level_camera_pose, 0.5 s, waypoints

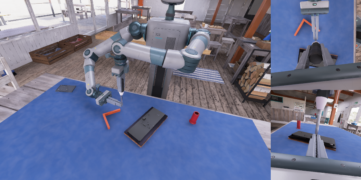R -76 623 645, 89 0 -45, -45 0 -89, 3. L -68 479 642, 0 100 0, 35 0 94, 32. Base. Camera 726, 3 61 79, 100 -4 0
R481656411589500455455500411003 L483620411500600500535500594032 B500500500

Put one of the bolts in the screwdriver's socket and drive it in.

R481654412589500455455500411005 L483619411500600499535500594022
